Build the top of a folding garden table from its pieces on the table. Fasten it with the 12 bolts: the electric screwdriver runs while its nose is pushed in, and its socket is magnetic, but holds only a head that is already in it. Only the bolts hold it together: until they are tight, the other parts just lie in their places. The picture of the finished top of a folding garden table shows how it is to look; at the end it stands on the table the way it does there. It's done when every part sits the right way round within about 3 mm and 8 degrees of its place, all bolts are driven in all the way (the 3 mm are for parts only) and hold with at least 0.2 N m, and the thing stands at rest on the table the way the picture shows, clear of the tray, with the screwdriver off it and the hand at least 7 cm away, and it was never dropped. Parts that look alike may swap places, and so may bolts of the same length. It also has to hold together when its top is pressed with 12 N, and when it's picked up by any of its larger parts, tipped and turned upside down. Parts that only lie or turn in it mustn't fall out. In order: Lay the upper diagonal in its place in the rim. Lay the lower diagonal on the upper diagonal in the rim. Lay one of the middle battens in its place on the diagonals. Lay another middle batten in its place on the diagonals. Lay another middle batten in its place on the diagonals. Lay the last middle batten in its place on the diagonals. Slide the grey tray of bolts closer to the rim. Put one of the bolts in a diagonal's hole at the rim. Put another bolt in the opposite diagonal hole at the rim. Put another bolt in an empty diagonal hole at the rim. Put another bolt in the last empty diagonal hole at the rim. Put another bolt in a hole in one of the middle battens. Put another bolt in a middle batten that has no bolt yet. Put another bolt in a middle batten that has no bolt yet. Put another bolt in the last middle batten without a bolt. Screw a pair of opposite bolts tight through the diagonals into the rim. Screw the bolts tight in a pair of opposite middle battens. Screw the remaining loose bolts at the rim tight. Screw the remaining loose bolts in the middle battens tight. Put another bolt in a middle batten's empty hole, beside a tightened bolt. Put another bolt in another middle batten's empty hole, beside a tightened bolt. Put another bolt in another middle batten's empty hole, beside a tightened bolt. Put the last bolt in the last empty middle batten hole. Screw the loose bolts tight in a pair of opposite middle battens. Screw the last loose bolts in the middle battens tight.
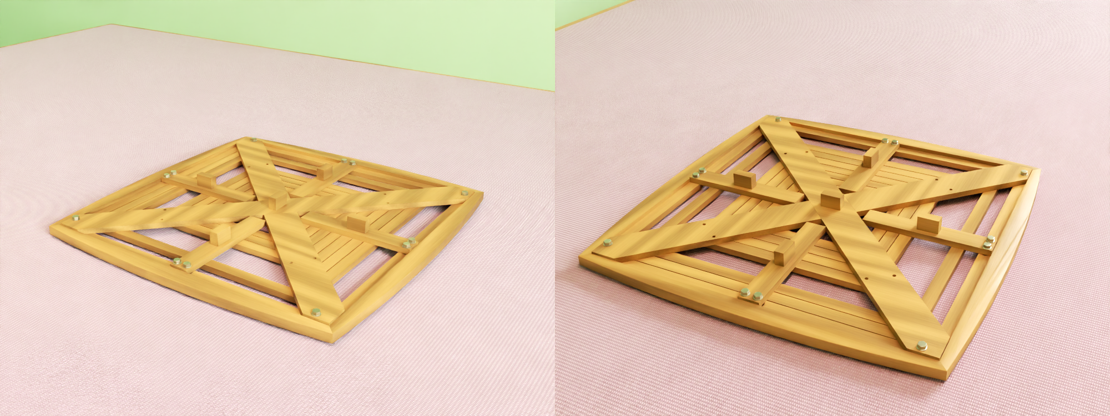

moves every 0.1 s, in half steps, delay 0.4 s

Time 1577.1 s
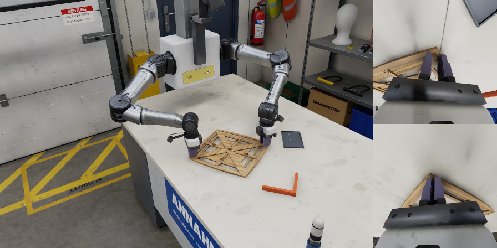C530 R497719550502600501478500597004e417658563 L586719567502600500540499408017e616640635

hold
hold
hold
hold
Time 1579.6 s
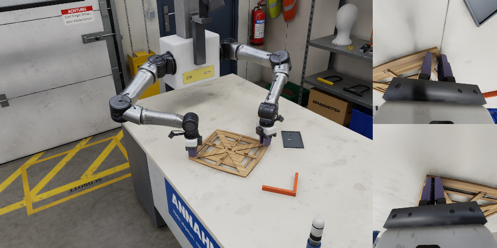C530 R497719549501600501515499599005e417658563 L586719567502600500540499408017e616640635

hold
hold
hold
hold
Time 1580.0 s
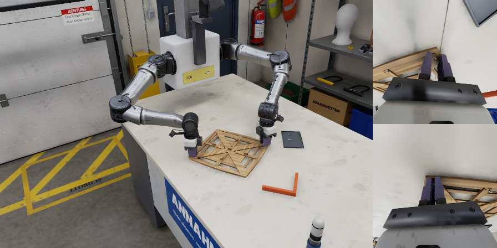C530 R497719549502600501522499598005e417658563 L586719567502600500540499408017e616640635

hold
R498532502500512502500
R498532502500536502500
R498532502500554502500
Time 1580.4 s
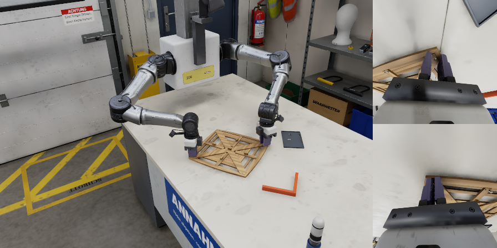C530 R497719549502600501522499598005e417658563 L586719567502600500540499408017e616640635

R498532504500562502500
R498532504500562500500
R498532504500562500500
R498532504500562502500
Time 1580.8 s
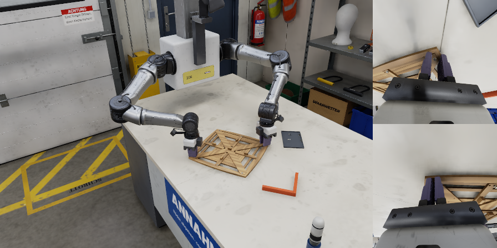C530 R497719549502600500538499592005e417658563 L586719567502600500540499408017e616640635

R496532504500562502500
R496532506502562500500e500510502
R496532506502562500500
R498532508500562502500
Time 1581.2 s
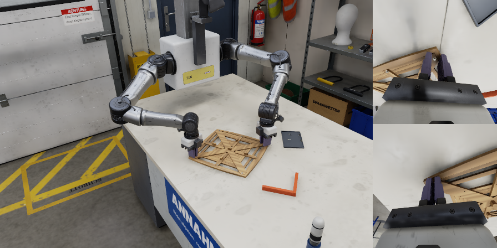C530 R497719548502600500575499566004e416660564 L586719566502600500540499408017e616640635

R498532508500562502500
R498532508502562500500
R498532510502562500500
R500532510502562502500
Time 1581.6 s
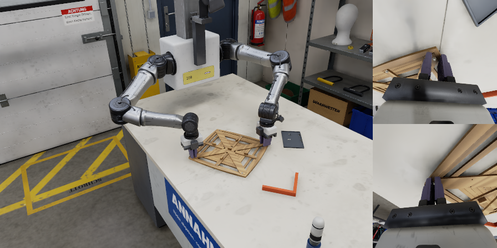C530 R497719548502600499596499527005e416661564 L586719566502600500540499408017e616640635

R500532510502560502500
R502532510500550500500
R502532510500526500500
R504528510
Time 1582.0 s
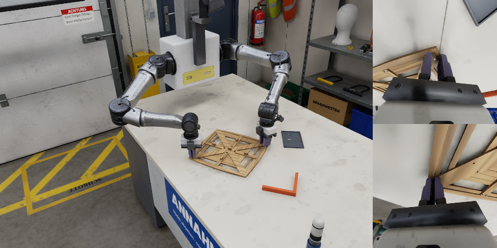C530 R496719547501600499598499481005e416662564 L586719566502600500540499408017e616640635

R504522510
R504512508
R506504508
R506500508502502500515
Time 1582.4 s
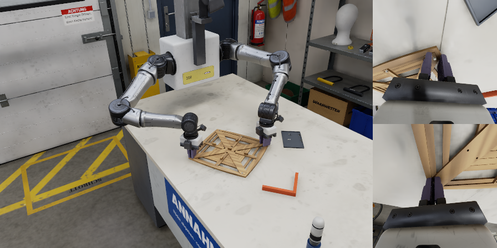C530 R495719547501600498589499455004e416664565 L586719566501600500540499408017e616640635

R504498504502502500512
R502498500500500500500
hold
hold
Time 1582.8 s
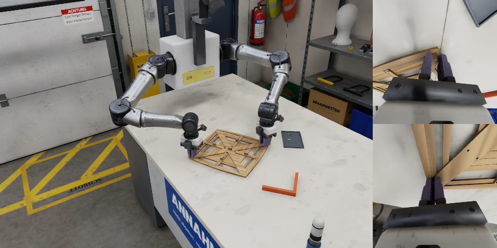C530 R496719548500600499589499455004e416664565 L586719567502600500540499408017e616640635

hold
hold
hold
hold
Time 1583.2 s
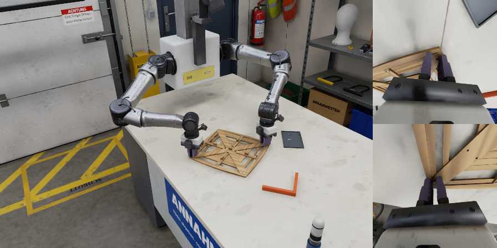C530 R496718548500600499589500455016e416663565 L586719567502600500540499409017e616640635

R500500500
R500498500
hold
hold
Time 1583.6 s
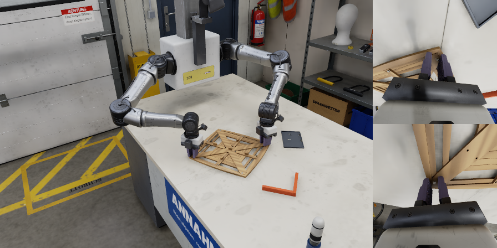C530 R496718548500600499589500455016e416663565 L586719567502600500540499408017e616640635

hold
hold
hold
hold
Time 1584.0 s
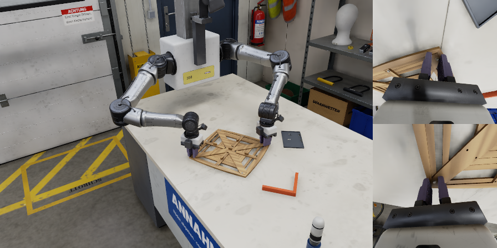C530 R496718548500600499589500455016e416663565 L586719567502600500540499408017e616640635

hold
hold
hold
hold
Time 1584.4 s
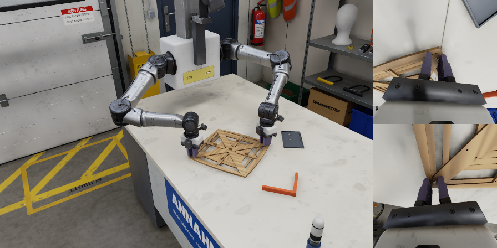C530 R496718548500600499589500455016e416663565 L586719567502600500540499408017e616640635

hold
hold
hold
hold
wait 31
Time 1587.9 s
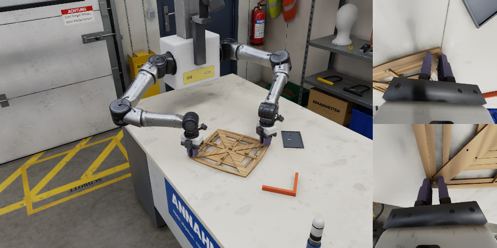C530 R496718548500600499589500455016e416663565 L586719567502600500540499408017e616640635

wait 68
R500500500500498500500
R498500500500474500500 L504500498
R498500500500446500500e500488498 L506500496500502500500
R496500500500428502500 L506500496500524500500
R496500500500416502500 L504500498498550500500
R494502500502412502500 L502500500500564500500
R496500502502412502500 L502500500500562500500e500502500
R494500500500412502500 L500500498500540502500
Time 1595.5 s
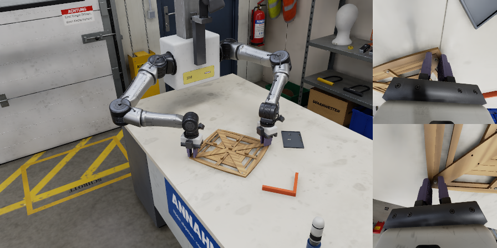C530 R496718548500600499598500481016e416661564 L587719566502600500537499407017e616640635

R494500498500414502500
R492502500502414504500 L498502500500502500500
R494502502502412504500 L498500502
R496502504502410502500
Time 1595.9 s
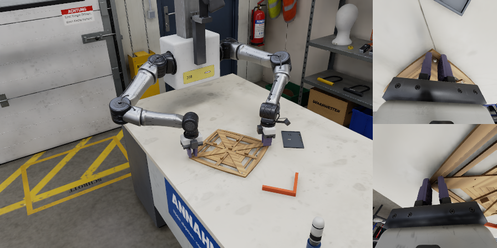C530 R496718549499600500592501538017e416660564 L588719566501600499498499400017e616641635

R494504504504410502500
R494504502504420502500
R494504502502432504484 L500500500500500500489
R496502502500458502500
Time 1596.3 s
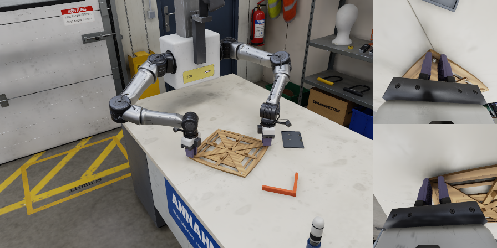C530 R495718549498600500549501587016e416659564 L588719566501600499492499400017e616641635

R500498500500484500500
L500500500
hold
hold
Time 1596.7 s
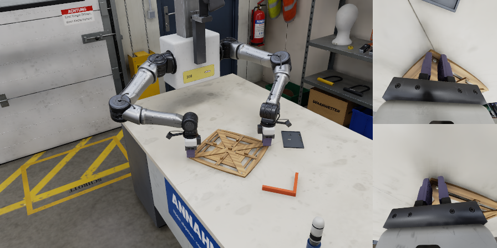C530 R494719550496600500490500600016e416658564 L588719566501600499492499400017e616641635

R500500500
hold
L500500500500506500500
L500502500500542500500
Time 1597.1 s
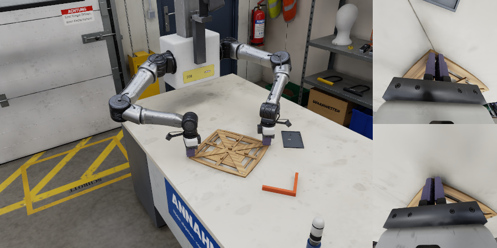C530 R494718550496600500483499599005e416657564 L588719566501600499492499400005e616641635

L500502500500586500500
R500506500 L500502500500608500500e500504500
R500512500e502498498 L500502502500612500500
R500518502 L500502502500612500500
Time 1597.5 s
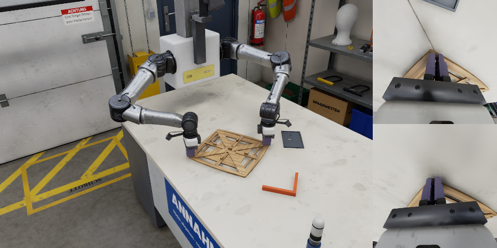C530 R494718550496600500483499599004e416657564 L588719566501600499490499401005e616641635

R498522502 L500502502502612500500
R498526502 L500502502502614500500e500504498
R498532504500506502500e504512500 L502502504500612500500
R500532506500536502500 L502500504500612500500
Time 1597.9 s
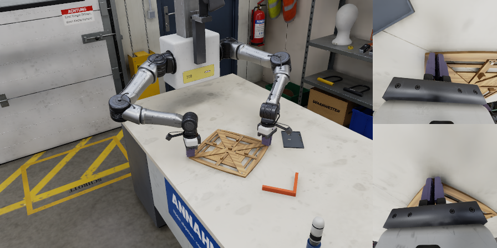C530 R494718550497600500483499599004e416657563 L588719565499600498419499442005e617643636

R500532510500572504500 L502500502500612500500
R500532514500590504500 L504500502500612498500
R502532514502594504500 L504500502498612498500e502502502
R502532514502596504500 L504500502500612500500
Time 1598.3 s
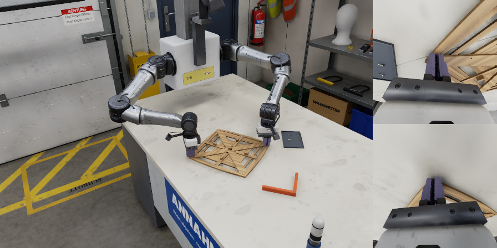C530 R494719550498600500484500599004e415658563 L588719564498600500401498513005e617643635

R504532514502596504500 L504500502500612500500
R504532514504594502500 L506500502500612500500e502500502
R506532514504592502500e506518502 L506500502498612498500
R508532514504594504500 L506500502498612498500
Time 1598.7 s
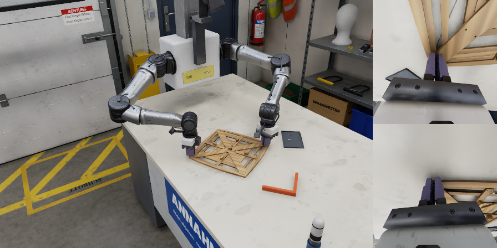C530 R495719551499600501542499591005e415659564 L587719564499600501445499583005e617645636

R508532512506596502500 L504500502500612500500
R510532512506594500500 L504500506500612500500
R510532512506588500500 L504500504500612500500e502498500
R508532512504558500500e506516502 L502500506500612498500
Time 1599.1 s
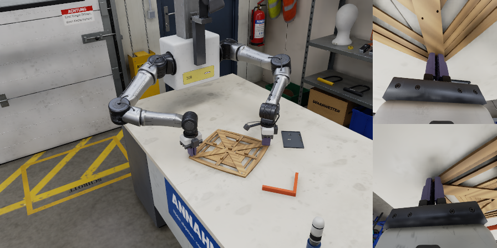C530 R496719552500600502591499542005e416661564 L586719564499600502527499596005e617645636

R506532514504522500500 L502500506500608500500
R504526514 L502502504500570500500
R504518512 L502502506500526500512
R506508512
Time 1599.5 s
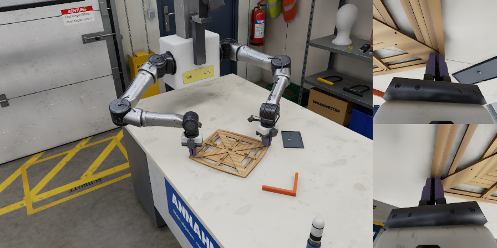C530 R497719551502600502597499474005e416664565 L586719565500600502590499543005e617646636

R506500512504500500515 L502498504
R506498510504500500512
hold
hold
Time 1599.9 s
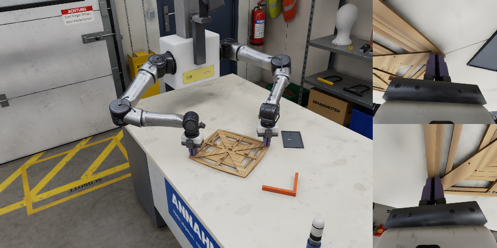C530 R497719551501600502594499465004e416663565 L586719565501600501600499491005e617646636

L498500498500494500500
L500502500500456500500
L500502502500414500500
R500500500 L500502502500394500500
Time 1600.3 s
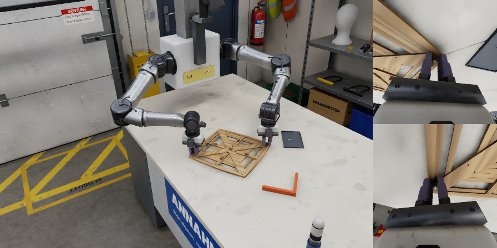C530 R498718553501600503594500465016e417663564 L587719566501600501600499492017e617646636

R500498500 L500500500500388500500e500496498
Re500498500 L500500500500388500500
R500498500 L500500500500388500500
L500500500500388500500
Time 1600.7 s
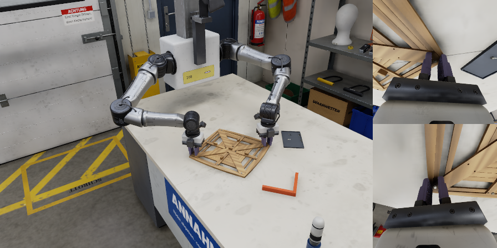C530 R498718552501600504594500465016e417663564 L586719566501600501597499525017e617646636

L500506500500388500500
L500500500500386500500
L500500502500386500500e498496498
Re500500500 L500500500500388500500
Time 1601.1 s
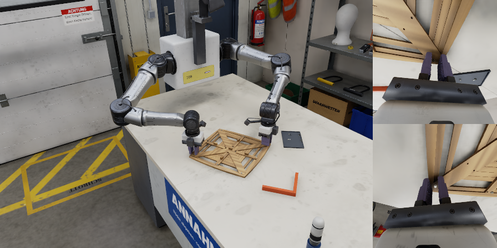C530 R498717552502600504594500465016e417663564 L586718565500600501545499589017e617644636

L500500498500388500500e498494496
L500502502500388500500
L500498502500388500500e498492498
L500500500500388500500
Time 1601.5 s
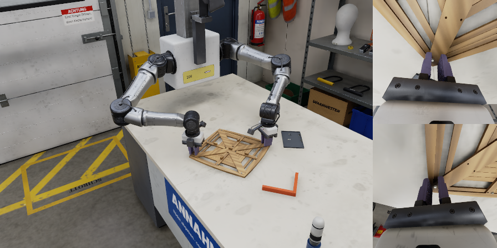C530 R498718552501600504594500465016e417662565 L587719564499600501462499592017e617645636

L500502498500388500500e498494498
L500504500500388502500
L500498502500388500500
L500498500500388500500e498490498
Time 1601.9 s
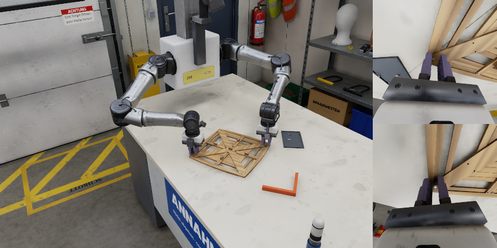C530 R498718553501600504594500465016e417663564 L588719565499600500405499532017e617644636

L498500498500388500500
L500500498500388500500
L500502502500394500500e498494498
L500502502500430500500
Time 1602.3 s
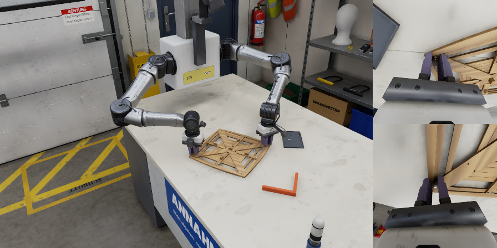C530 R498718553501600504594500465016e417664564 L589719565500600499414499449017e617643636

hold
hold
L500498500
L500498500500500500500
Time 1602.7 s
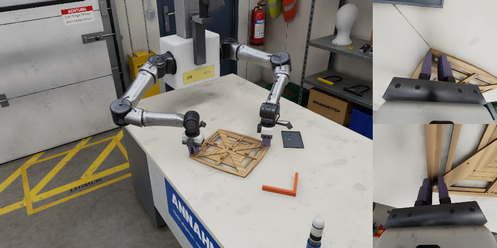C530 R498718552501600504594500465016e417663564 L588719566501600499481499402017e616642635

hold
hold
hold
hold
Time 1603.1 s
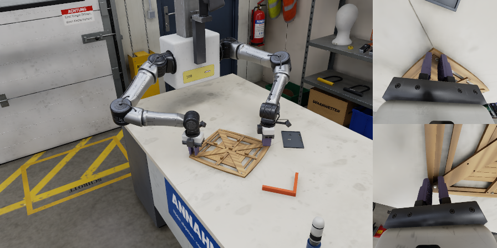C530 R498718552501600504594500465016e417663565 L588719566501600499492499400017e616641635

hold
hold
hold
hold
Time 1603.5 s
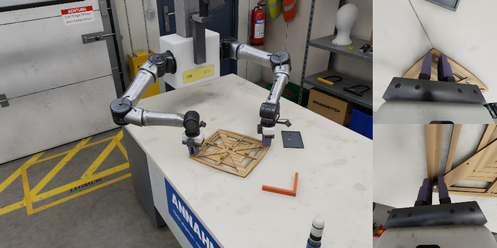C530 R498718552501600504594500465016e417663565 L588719566501600499492499400017e616641635

hold
hold
hold
hold
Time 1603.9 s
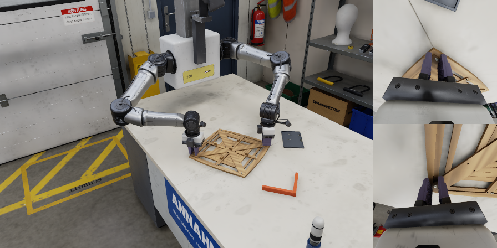C530 R498718552501600504594500465016e417663565 L588719566501600499492499400017e616641635

hold
hold
hold
hold
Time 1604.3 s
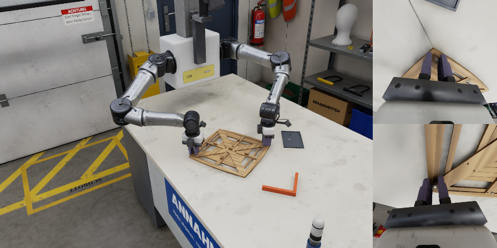C530 R498718552501600504594500465016e417663565 L588719566501600499492499400017e616641635

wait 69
L502500498
L504500494500498500500
R500496500 L504500494500478500500
R500490500 L502500496500454500500
R500480500500496500500 L500500498500440500500
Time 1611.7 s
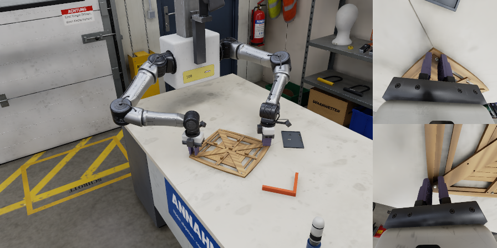C530 R498718552501600504594500465016e417663565 L588719566501600499492499400017e616641635

R500472500500492500503 L500500500500436500489e498494498
R504474504500478498500 L500500500500456500500
R508482508498462498500
R510492514498448498500 L500502500500498500500
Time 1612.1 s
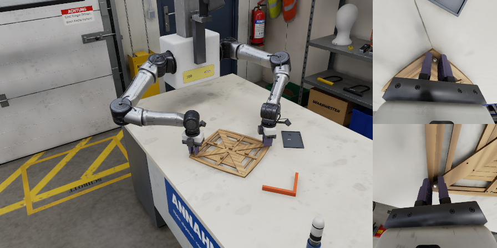C530 R498717552501600504594500465016e417662564 L589719565501600499509499400017e616642635

R510496518498436498494 L500500500500504500500
R512498518498430498500 L500500500500538500500
R514498518500428498500 L500502500500584500500
R512498518500430498504 L502502500500606500500e502504502
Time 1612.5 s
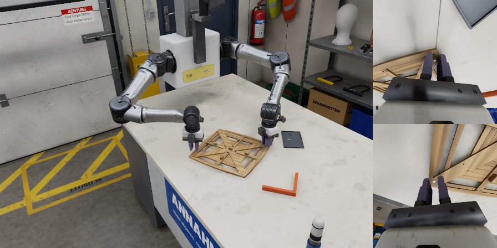C530 R499712553502600503598499481019e417660564 L588719565501600500540499408009e615641634

R510498518498432498500e512496494 L502502500500612500500
R510498518498432498500 L500502500500612500500
R514496516498430498500 L500502500500612500500
R512500516500430498500 L500502500500612500500e502506502
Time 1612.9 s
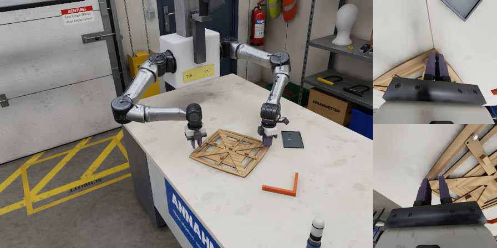C530 R502711557502600503595497532019e419659563 L588719565501600499510499400005e615642635

R512498516500430498500e514494494 L500502500500612500500
R512498518498430498500 L500502500500612500500
R512498518498430498500 L500502500500612500500
R512500518498432500500 L500502500500612500500e502506502
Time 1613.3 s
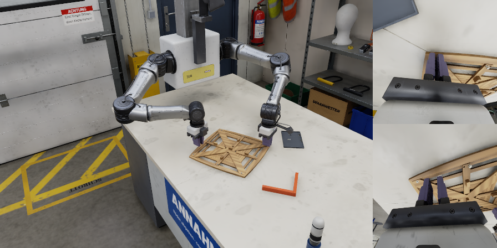C530 R505711562502600503565497576013e422659562 L589719564500600499431499427005e616643635

R512498516498432500500e516494494 L500502502500612500500
R512498518500430500500 L500502502500612500500
R512496518500428498500 L502502500500612500500
R512500518500428500500 L502502500500612500500
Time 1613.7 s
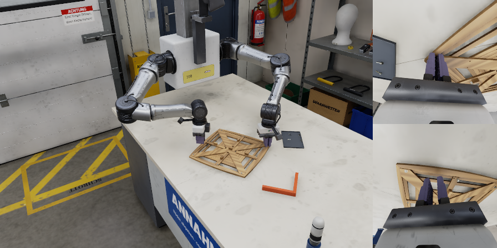C530 R508710566502600503517497599013e425658560 L589719563499600499400499504005e616644635

R512498518498430500500 L502502500500614500500e500502500
R514498516498432498500 L502502500500614500500
R512498516500432500500 L502500498498612498500
R510498516500430500500 L500500498498612500500e500500500
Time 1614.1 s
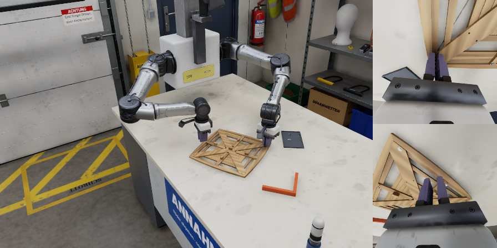C530 R510710570501600502464498593013e428657559 L588719563498600501437498578006e616645635

R512498518500428500500 L500500498500612500500
R512500516500432500500 L500500500500612500500
R512502516500436500500 L500502500500610500500e500502500
R508508514498450500500 L500502500500574500500
